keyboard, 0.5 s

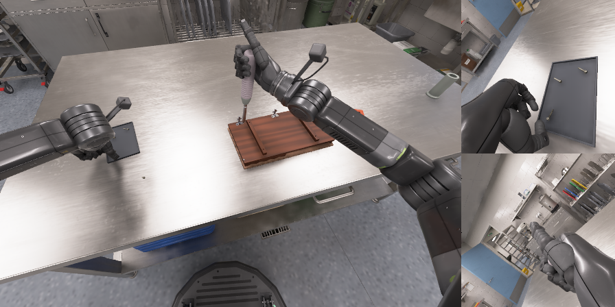R -12 230 445, -100 -8 2, 3 -13 99, 0, tips 66 95 80, 22 35 68, 5 31 61, -11 28 57, -27 37 70. L -365 474 328, 1 100 3, 90 0 -43, 8, tips 17 -31 106, 18 -64 108, 6 -43 75, -10 -40 66, -21 -39 60. Base. Camera 490, 1 81 58, 100 -1 0

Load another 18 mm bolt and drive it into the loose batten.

R> a3 f7 w8 index 0 -2 0
